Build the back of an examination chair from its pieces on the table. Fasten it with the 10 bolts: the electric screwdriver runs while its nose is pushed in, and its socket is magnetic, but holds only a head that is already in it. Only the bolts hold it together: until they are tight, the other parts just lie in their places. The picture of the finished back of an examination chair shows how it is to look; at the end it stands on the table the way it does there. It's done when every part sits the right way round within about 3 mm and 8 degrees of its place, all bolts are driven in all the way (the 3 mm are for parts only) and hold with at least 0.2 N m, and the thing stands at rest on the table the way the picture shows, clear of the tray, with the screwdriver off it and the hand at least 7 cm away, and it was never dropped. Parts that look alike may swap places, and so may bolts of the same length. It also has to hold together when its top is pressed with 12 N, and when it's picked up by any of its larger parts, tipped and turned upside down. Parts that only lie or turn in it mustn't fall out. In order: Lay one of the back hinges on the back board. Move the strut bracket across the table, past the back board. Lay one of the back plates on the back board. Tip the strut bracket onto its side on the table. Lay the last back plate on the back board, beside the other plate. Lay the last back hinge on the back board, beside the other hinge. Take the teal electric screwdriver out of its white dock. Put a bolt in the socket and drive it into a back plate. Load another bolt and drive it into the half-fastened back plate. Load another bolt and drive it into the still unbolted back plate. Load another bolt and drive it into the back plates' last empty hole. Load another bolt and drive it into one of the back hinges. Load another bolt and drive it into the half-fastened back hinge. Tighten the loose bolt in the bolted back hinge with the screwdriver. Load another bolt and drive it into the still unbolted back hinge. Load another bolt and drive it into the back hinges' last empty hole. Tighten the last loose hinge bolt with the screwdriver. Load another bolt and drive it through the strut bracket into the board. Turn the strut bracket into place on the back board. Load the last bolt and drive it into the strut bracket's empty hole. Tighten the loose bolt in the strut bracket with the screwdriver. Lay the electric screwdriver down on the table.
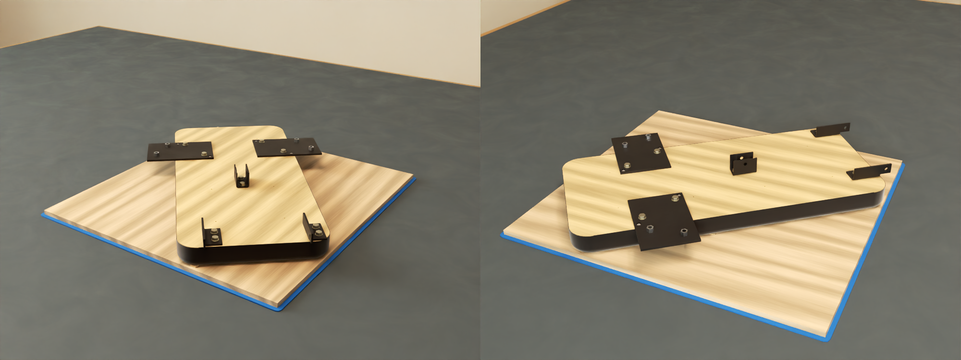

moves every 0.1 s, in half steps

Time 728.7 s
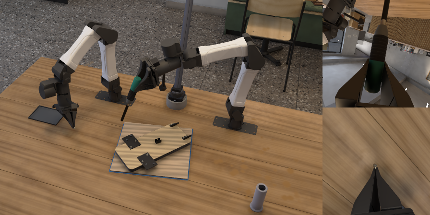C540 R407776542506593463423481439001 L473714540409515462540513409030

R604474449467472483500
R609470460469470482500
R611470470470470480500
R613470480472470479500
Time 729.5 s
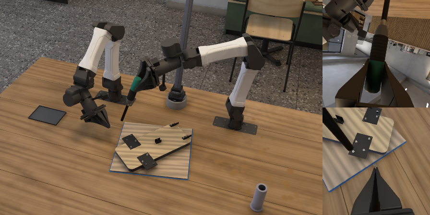C540 R450765534550568446446476419001 L473714540409515462540513409030

R580474515483474479500
R553482513488484486500
R531488511493490492500
R514494507
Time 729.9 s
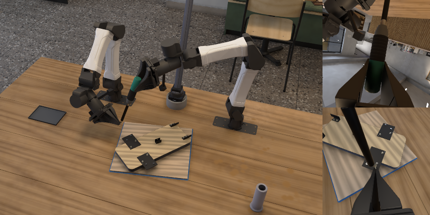C540 R458763536561560448452475416001 L473714540409516462540513409030

R509496505
hold
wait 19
L490454496
R510498503498496501500 L489456489499498518500
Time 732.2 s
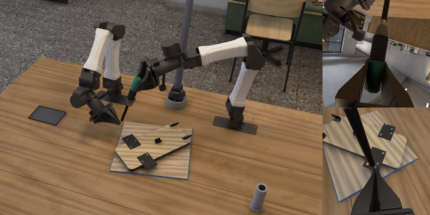C540 R458763537561560448452476416001 L473714540409516462540513409030

R512500502500496500500 L490458485498496516500
R509500501500496500500 L489458489
L489456494
R504498500 L486458493498498516500
R504494500497498499500 L486470493499498513500
R508484499493496494500 L489492494500498504500
